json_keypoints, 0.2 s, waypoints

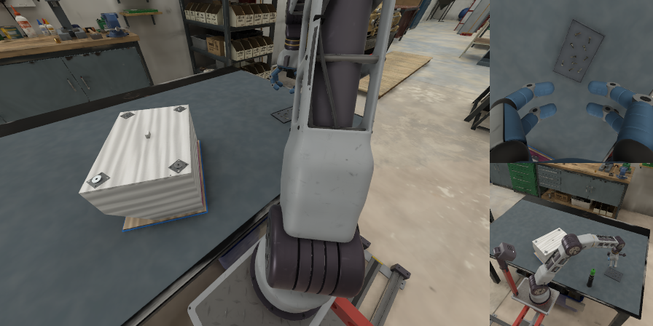R 739 -451 136, 1 -3 -100, -95 -30 0, 45, tips 18 -31 131, 18 31 131, -18 30 131, -18 -31 131. Base. Camera 312 138 426, 53 -45 -72, -65 -76 0
{"arm": {"points": [737.9, -447.3, 255.6, 770.3, -440.9, 135.7, 708.2, -460.8, 135.6], "thumb": [18.4, -30.5, 130.8], "index": [18.4, 30.7, 130.8], "middle": [-18.4, 30.0, 131.0], "ring": [-18.4, -30.9, 131.2]}, "base": [0.0, 0.0, 0.000]}

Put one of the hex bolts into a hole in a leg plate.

{"arm": {"points": [733.7, -459.1, 250.2, 767.1, -457.5, 130.4, 702.8, -470.1, 130.3], "thumb": [18.4, -30.5, 130.9], "index": [18.4, 30.5, 130.8], "middle": [-18.4, 29.5, 131.0], "ring": [-18.4, -31.1, 131.1]}, "base": [0.0, 0.2, 0.000]}
